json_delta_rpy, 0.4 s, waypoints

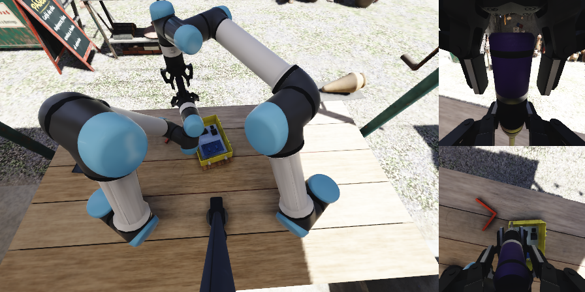R 544 137 330, 0 0 -100, 23 -97 0, 58. L 544 137 268, 93 25 -26, 26 -97 0, 35. Camera -94 -4 847, 50 -3 -87, -6 -100 0

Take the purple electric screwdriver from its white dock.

{"right": {"position": {"x": 0.1, "y": 0.0, "z": -12.5}, "rotation": {"roll": 0.1, "pitch": -0.2, "yaw": 0.0}}, "left": {"position": {"x": -0.1, "y": -0.1, "z": 0.7}, "grip": 0.30}}
